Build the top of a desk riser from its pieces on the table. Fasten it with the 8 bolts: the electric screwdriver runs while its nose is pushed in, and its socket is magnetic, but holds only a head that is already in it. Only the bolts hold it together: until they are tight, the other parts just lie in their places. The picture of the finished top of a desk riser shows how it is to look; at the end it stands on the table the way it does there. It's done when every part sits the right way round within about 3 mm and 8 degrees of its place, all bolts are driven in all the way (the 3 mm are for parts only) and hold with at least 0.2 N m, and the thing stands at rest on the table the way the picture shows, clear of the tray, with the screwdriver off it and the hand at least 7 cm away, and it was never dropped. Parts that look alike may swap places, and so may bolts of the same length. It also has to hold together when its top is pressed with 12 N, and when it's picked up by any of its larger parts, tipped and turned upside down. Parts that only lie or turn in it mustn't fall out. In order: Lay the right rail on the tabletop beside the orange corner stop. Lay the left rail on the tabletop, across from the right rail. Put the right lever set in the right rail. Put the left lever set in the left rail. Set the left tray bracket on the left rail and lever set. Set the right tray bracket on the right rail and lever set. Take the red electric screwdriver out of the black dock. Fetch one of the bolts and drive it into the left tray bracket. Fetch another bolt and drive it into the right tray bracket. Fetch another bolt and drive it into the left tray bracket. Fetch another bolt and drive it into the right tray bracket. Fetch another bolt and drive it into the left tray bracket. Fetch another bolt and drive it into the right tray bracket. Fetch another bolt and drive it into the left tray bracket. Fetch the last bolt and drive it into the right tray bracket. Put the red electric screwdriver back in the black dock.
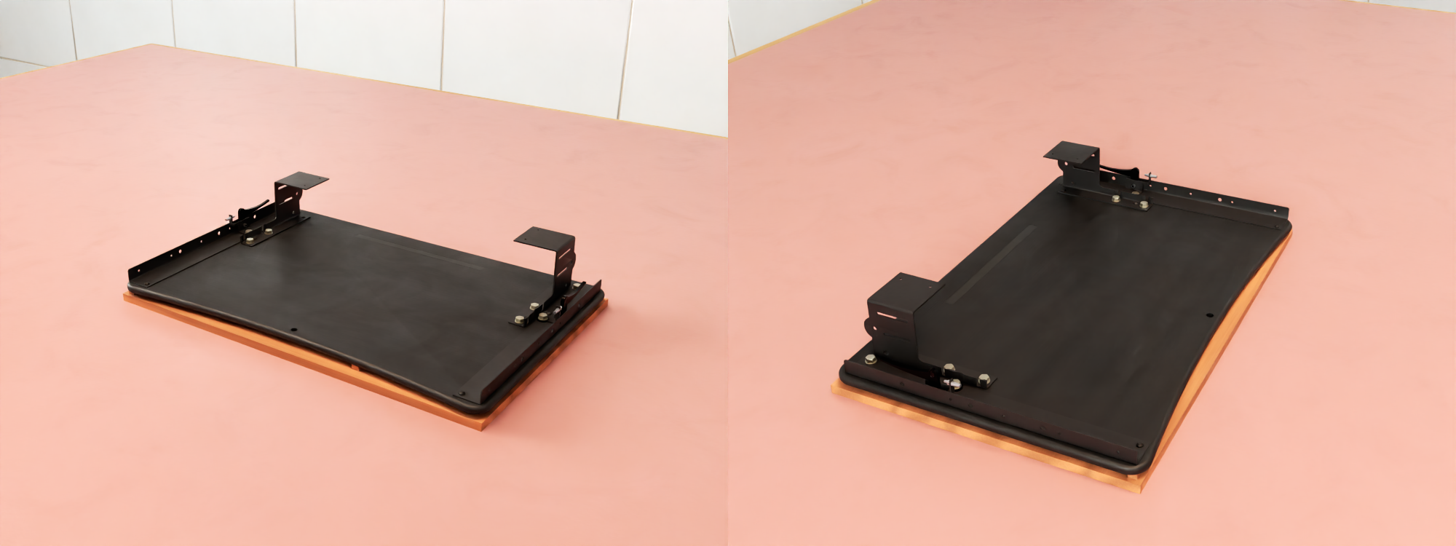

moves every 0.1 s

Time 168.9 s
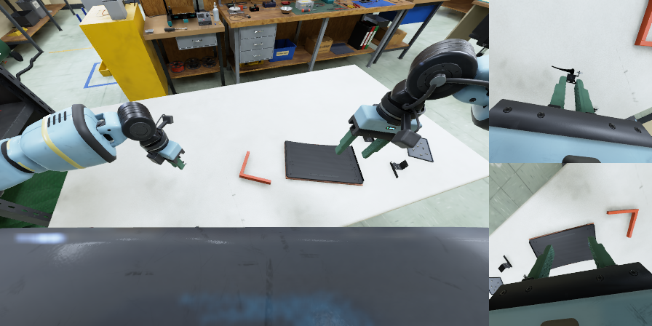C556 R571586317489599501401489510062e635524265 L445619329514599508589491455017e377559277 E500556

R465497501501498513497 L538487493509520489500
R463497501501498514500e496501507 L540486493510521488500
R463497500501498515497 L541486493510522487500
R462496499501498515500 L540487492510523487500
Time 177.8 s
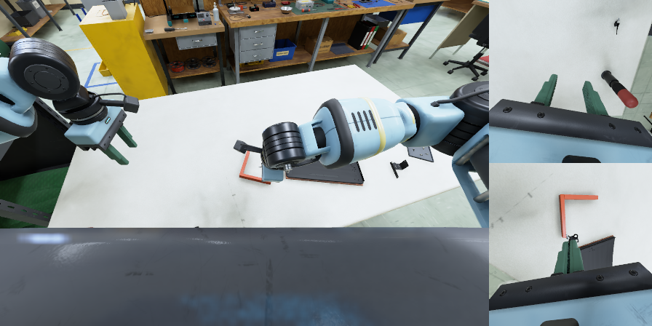C556 R519609320500593536510464593001e595543301 L424586316501600500500500400047e366542266 E500556

R508506499494526500500
R508506498494526500500
R508506498494525501500e495505501
R508506498494525502500
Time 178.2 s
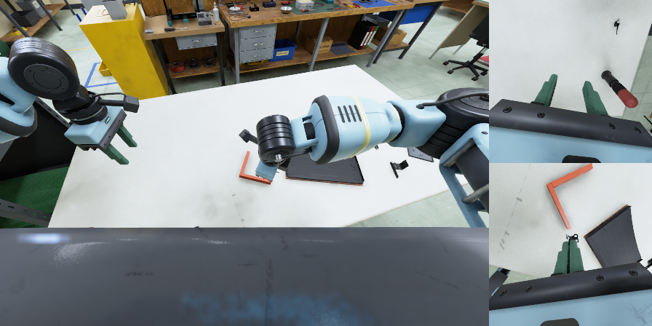C556 R522612319512596525546473585001e592547302 L424586317501600500500500400047e366542266 E500556

R507506498495526502500
R506505498496526503500
R505505498497525505500
R507505499497525506500
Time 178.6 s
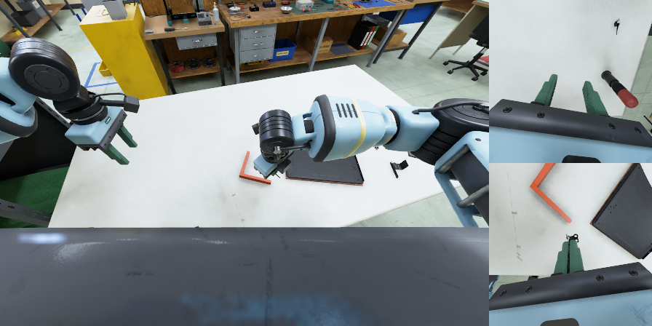C556 R525614319513598514577481562001e594551301 L424586317501600500500500400047e366542266 E500556

R506505499497526506500
R506505499497526506500
R505505499498525505500
R505505499498526505500e510505494
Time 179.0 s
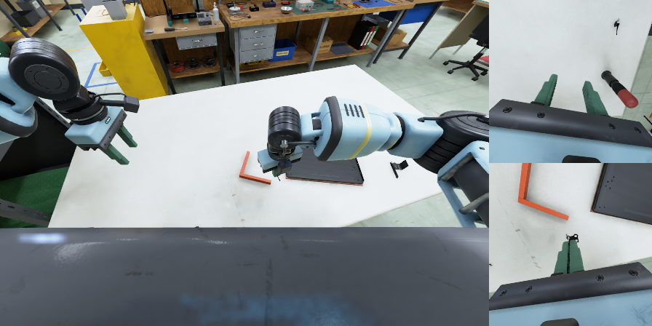C556 R527616318509599506594489532001e598555299 L424586317501600500500500400047e366542266 E500556

R505506498497525506500
R505505499498522505500
R504505499498519504500
R502503499499514503500
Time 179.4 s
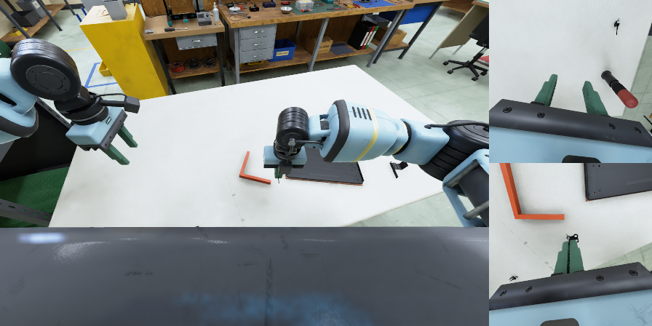C556 R529619318502600501600498498001e602558296 L424587317501600500500500400047e366542266 E500556

R501502499499509502500
hold
R501500500500501501500
hold
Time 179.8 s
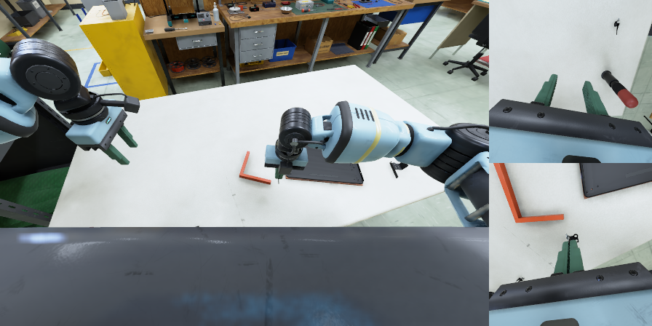C556 R530619318500600500599500489001e603559295 L424587317501600500500500400047e366542266 E500556

hold
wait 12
R500500501
R502502504
R505505508
